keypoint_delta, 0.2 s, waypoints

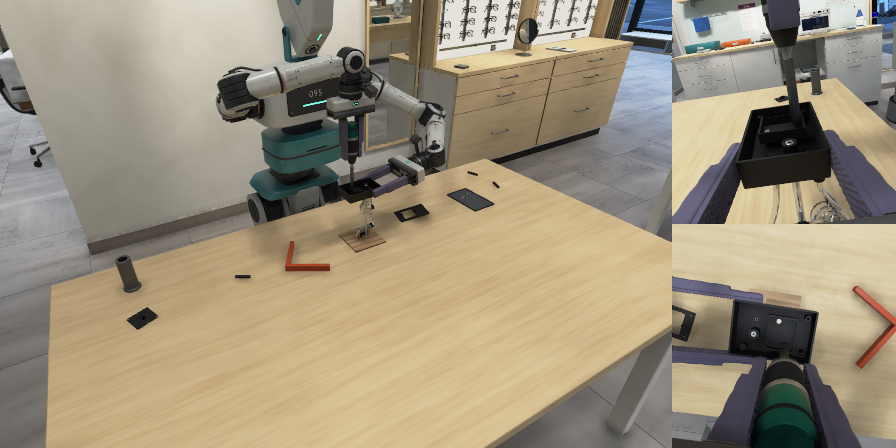R 31 485 1164, 0 100 -1, -88 0 -48, 34. L 83 599 1173, -86 17 -47, -48 0 88, 75. Base. Camera 784, -2 53 85, 100 3 0

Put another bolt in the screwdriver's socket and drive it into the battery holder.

R500501499471500484530500516 L500504500505499491496500508 B500500500
